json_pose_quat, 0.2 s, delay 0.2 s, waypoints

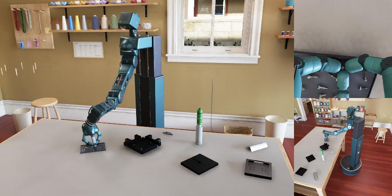R 575 203 764, -15 -1 -99, -59 80 8, 9, tips 0 -13 136, 11 6 137, -11 7 136. Base. Camera 1413 1521 1548, -67 -68 -30, -70 71 -3
{"arm": {"position": [0.575, 0.203, 0.764], "rotation": [0.074, 0.314, -0.946, -0.017], "gripper": 0.009, "thumb": [0.000, -0.013, 0.136], "index": [0.011, 0.006, 0.137], "middle": [-0.011, 0.007, 0.136]}, "base": [0.000, 0.000, 0.000]}

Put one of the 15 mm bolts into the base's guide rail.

{"arm": {"position": [0.575, 0.203, 0.759], "gripper": 0.007, "thumb": [0.000, -0.011, 0.136], "index": [0.010, 0.005, 0.137], "middle": [-0.009, 0.006, 0.136]}, "base": [0.000, 0.000, 0.001]}
